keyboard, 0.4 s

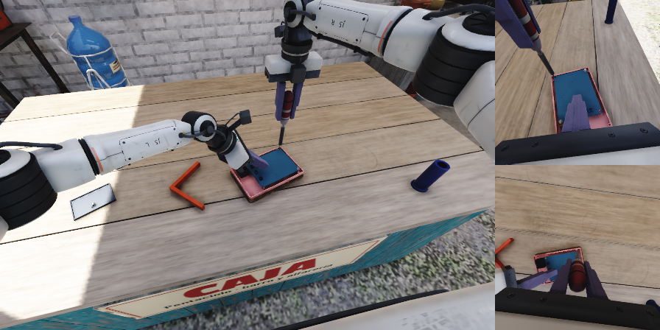R 112 373 519, 0 100 1, 98 0 19, 30. L 47 487 421, 59 77 24, 38 0 -92, 0. Base. Camera 553, 0 76 65, 100 0 0

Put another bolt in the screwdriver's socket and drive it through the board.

R> f9 x29 L> f1 w1
